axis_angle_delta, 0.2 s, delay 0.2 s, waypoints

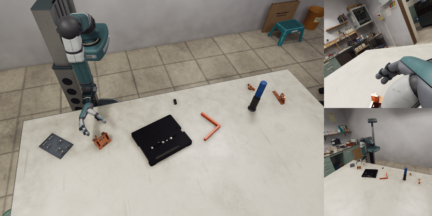R 160 -523 96, 67 -65 -36, -70 -72 0, 85, tips 15 -3 125, 24 97 125, 6 97 125. Base. Camera 487 -1202 1047, 1 65 -76, 100 0 0

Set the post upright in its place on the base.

position: 1.0 -2.0 -3.0; rotation: 0.64 0.75 -0.17 1.7; gripper: 8.5; thumb: 0.1 0.0 0.0; index: 0.0 -0.1 0.1; middle: 0.0 0.1 0.0
base: -0.1 0.0 0.0
